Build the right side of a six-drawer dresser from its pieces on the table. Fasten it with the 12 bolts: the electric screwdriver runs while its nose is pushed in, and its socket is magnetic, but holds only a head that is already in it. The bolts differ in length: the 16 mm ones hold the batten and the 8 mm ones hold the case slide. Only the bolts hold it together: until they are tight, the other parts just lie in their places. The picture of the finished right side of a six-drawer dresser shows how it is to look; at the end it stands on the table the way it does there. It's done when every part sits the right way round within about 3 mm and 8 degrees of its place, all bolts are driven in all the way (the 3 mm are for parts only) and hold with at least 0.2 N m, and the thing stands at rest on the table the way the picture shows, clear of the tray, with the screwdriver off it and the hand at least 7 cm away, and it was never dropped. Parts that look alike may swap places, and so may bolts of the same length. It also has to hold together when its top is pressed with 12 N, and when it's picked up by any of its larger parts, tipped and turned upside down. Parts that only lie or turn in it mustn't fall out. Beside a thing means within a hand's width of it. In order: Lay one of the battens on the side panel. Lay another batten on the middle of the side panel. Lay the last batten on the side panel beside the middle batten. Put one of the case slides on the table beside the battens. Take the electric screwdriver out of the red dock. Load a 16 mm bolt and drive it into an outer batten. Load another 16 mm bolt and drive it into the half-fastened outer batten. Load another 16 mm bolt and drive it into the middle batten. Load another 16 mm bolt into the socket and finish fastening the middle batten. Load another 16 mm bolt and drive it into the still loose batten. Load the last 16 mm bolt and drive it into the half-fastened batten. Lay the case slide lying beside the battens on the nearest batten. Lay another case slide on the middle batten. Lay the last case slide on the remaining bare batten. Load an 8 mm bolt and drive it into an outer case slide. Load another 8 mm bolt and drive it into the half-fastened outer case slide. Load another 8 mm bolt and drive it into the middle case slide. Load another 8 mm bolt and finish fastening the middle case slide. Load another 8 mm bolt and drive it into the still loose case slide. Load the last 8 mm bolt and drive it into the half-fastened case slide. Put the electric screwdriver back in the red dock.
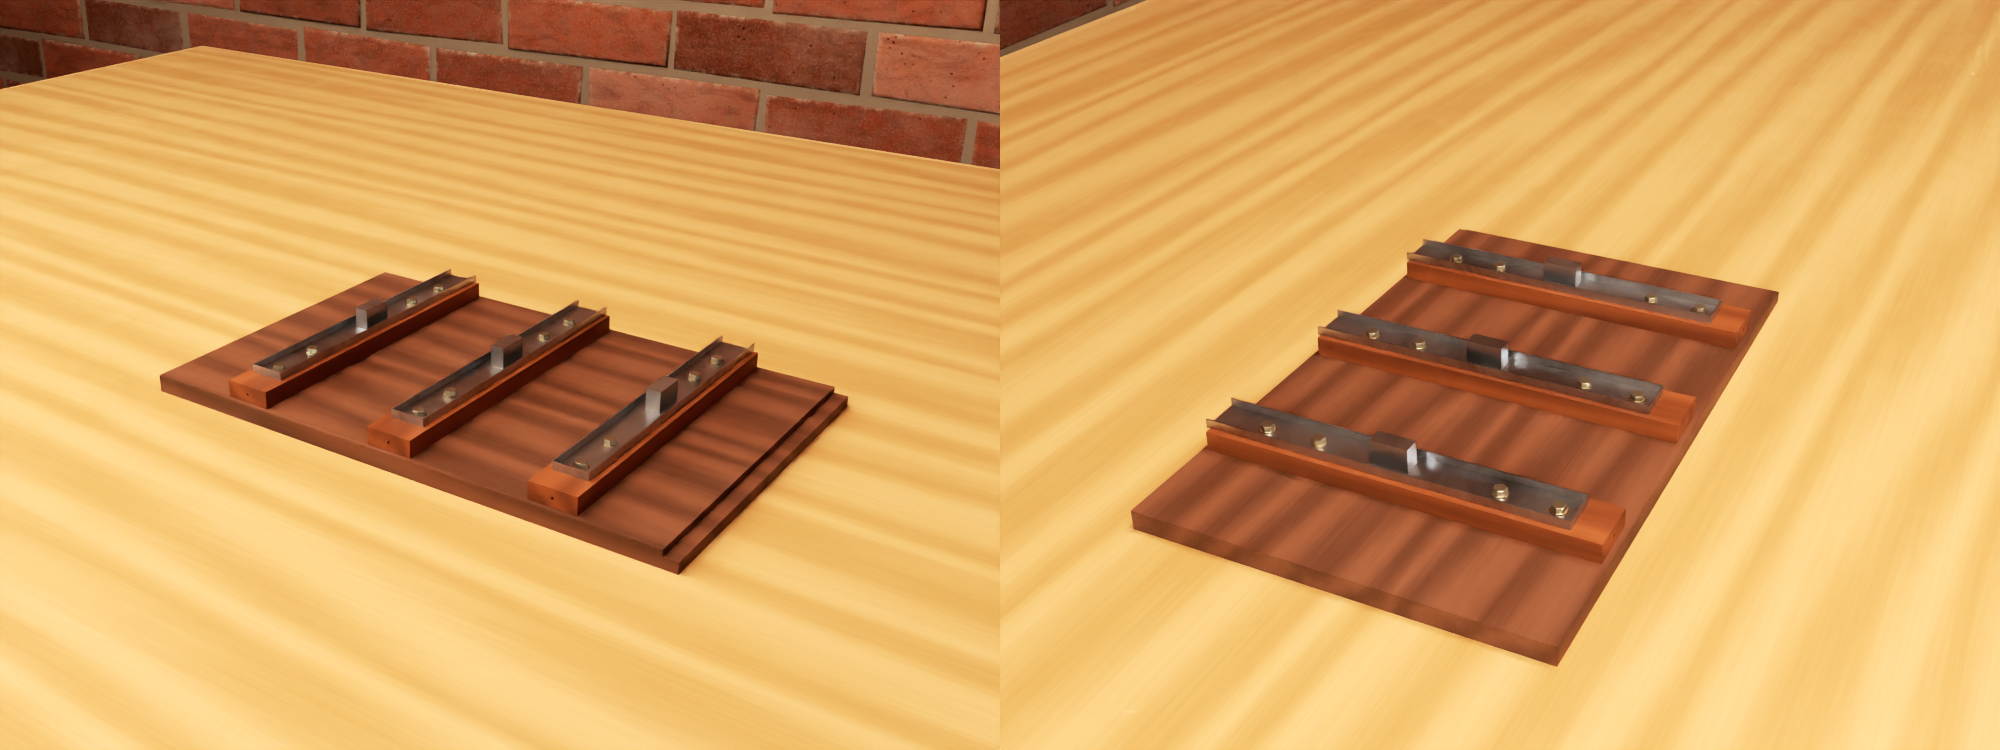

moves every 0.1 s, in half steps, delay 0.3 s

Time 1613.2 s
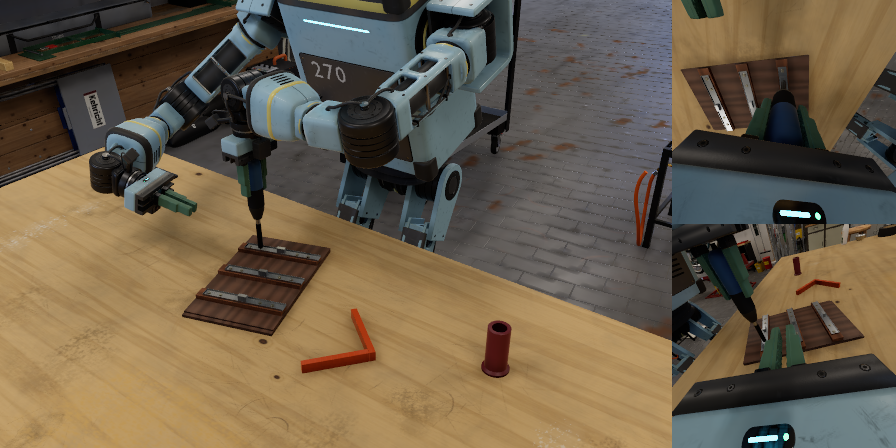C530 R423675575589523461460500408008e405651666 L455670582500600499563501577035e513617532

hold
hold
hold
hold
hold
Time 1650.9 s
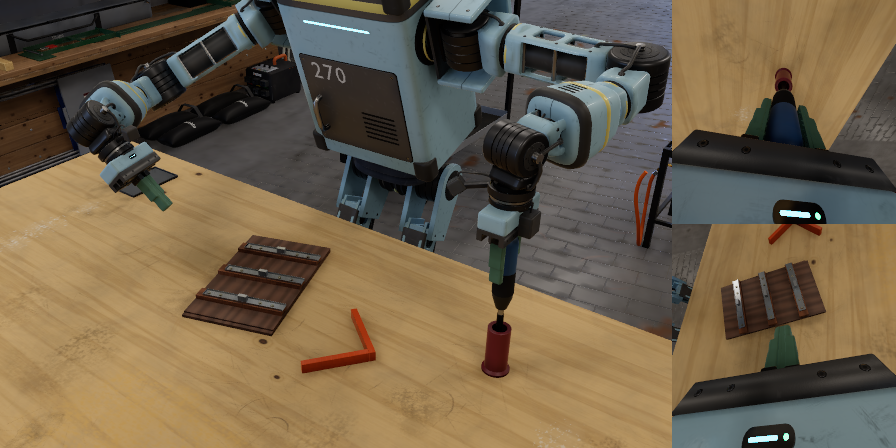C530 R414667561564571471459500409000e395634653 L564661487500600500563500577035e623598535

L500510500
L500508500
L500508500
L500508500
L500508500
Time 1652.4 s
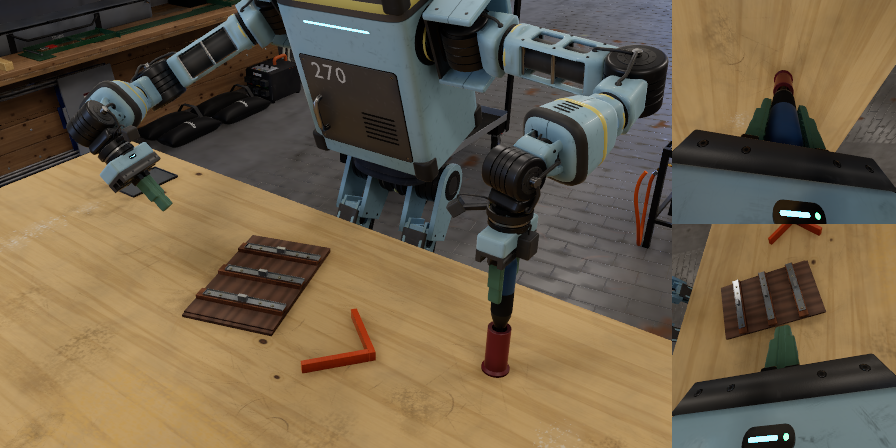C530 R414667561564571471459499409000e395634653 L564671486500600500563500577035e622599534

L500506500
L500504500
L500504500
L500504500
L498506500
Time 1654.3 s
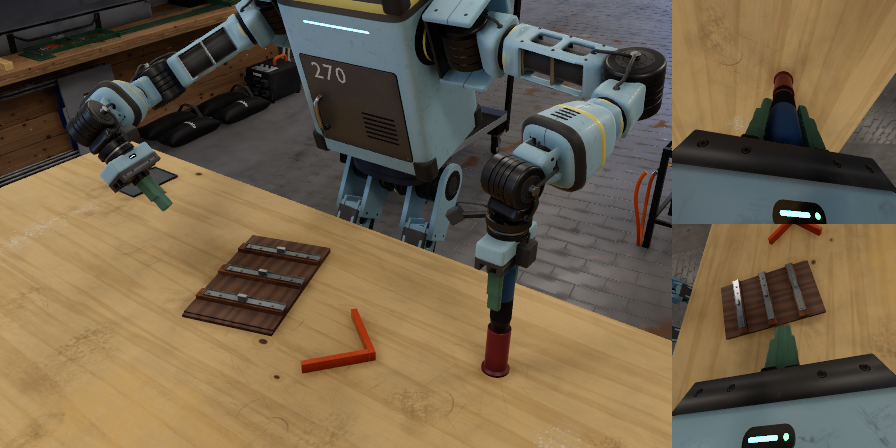C530 R414667561564571471459499409000e395634653 L564674486500600500563499577035e622600534

hold
L500496500
L502490500
L502476500
L500458500
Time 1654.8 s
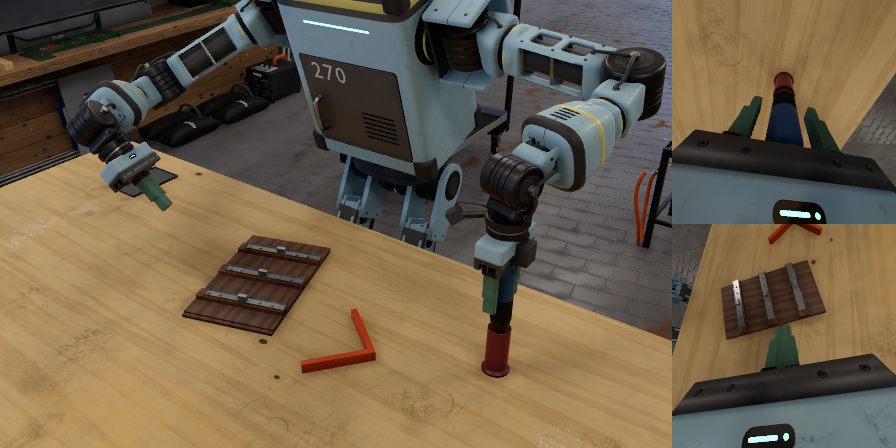C530 R414667561564571471459500409000e395634653 L564673486500600500563499577060e622600534

L498438500
L500422500
L500414500
L500420500
L500438500
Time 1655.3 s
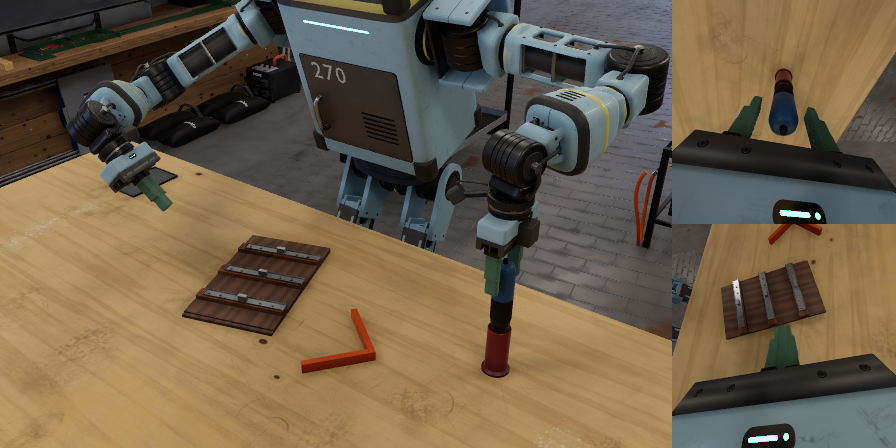C530 R414667561564571471459500409000e395634653 L564662486500600500563500577060e623598535

L500458500
L500478500
hold
hold
hold
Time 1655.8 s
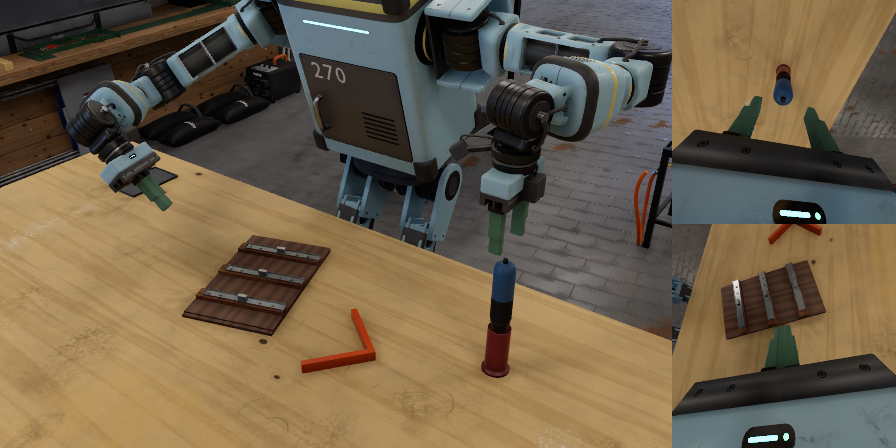C530 R414667561564571471459500409000e395634653 L564645487500600500563500577060e623596536

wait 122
R500500500500500500540
R500500500500500500540
R500500500500500500540
R500500500500500500540
R500500500500500500540
R500500500500500500540
R500500500500500500540
R500500500500500500533
hold
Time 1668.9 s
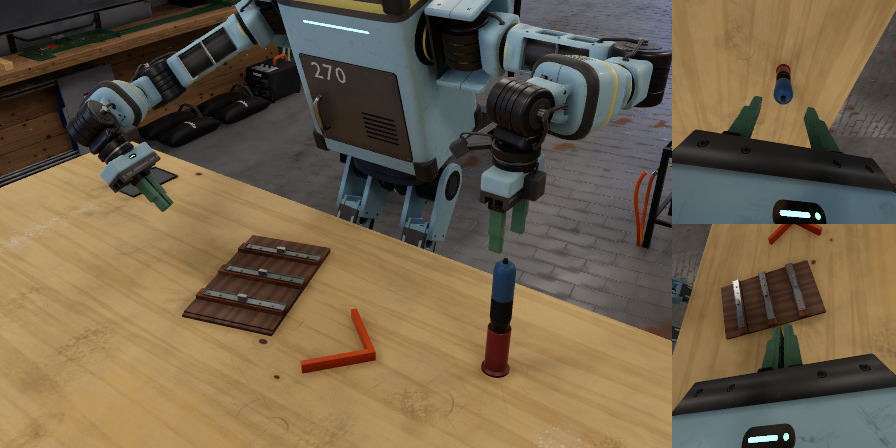C530 R414667561564571471459499409017e395634653 L564645487500600500563499577060e623596536

hold
hold
hold
hold
hold
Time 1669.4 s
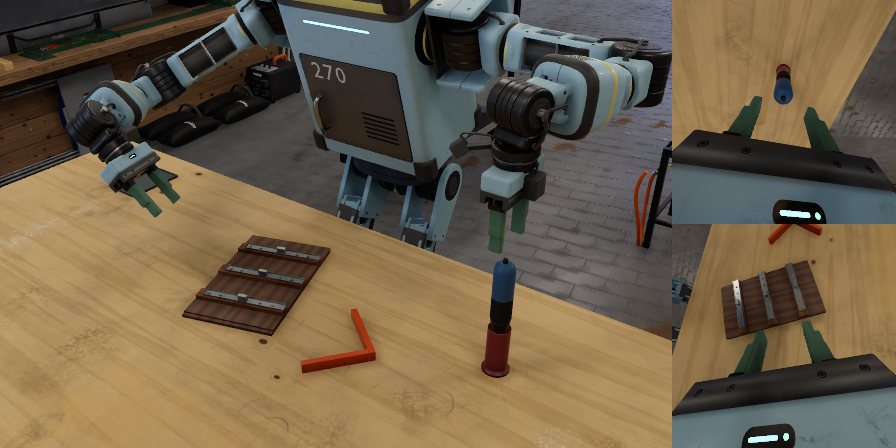C530 R414667561564571471459499409050e395634653 L564645487500600500563499577060e623596536

hold
hold
hold
hold
hold
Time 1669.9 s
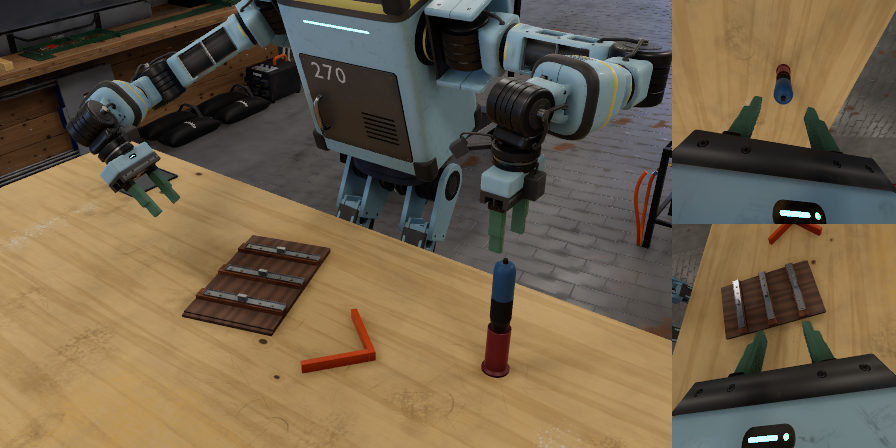C530 R414667561564571471459499409050e395634653 L564645487500600500563499577060e623596536

done
